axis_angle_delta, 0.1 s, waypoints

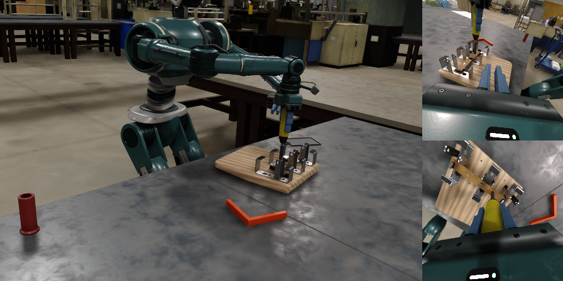R 547 -84 956, 0 -1 -100, 71 -71 1, 33. L 418 140 943, 17 -96 -23, -99 -17 0, 10. Base. Camera 1007 -1362 1353, -48 81 -33, 85 52 5

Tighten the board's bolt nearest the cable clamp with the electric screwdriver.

right position: 0.0 0.0 -0.6; rotation: 0.97 -0.24 -0.09 0.8; gripper: 0.0
left position: 0.0 0.0 0.0; rotation: -0.07 0.11 0.99 0.5
base: 0.0 0.0 0.0
